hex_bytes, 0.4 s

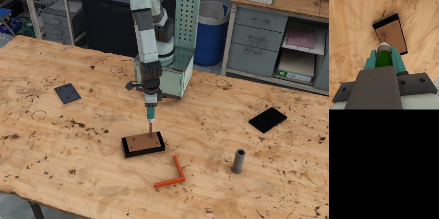R -35 980 1093, -1 100 0, 5 0 -100, 33. Camera 1161, 2 66 75, 100 -3 0

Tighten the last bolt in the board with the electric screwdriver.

80980059A800800800FFD
